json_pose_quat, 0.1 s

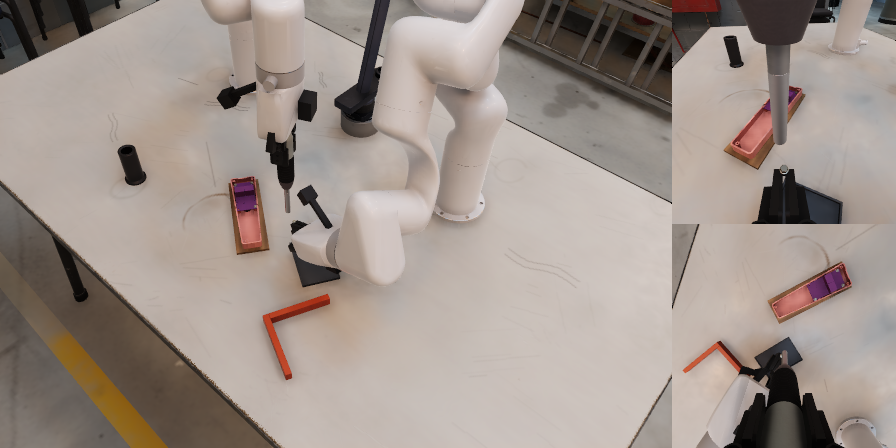R 401 153 286, 2 -3 -100, -90 -45 0, 30. L 405 193 94, -15 -85 -51, -99 17 0, 2. Camera 933 750 1001, -49 -43 -76, -67 74 1
{"right": {"position": [0.401, 0.153, 0.286], "rotation": [0.006, 0.850, -0.527, 0.014], "gripper": 0.030}, "left": {"position": [0.405, 0.193, 0.094], "rotation": [0.379, 0.560, -0.664, 0.318], "gripper": 0.002}}

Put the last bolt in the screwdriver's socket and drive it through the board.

{"right": {"position": [0.400, 0.160, 0.286], "rotation": [0.005, 0.846, -0.533, 0.012], "gripper": 0.000}, "left": {"position": [0.403, 0.185, 0.095], "rotation": [0.378, 0.562, -0.664, 0.318], "gripper": 0.001}}
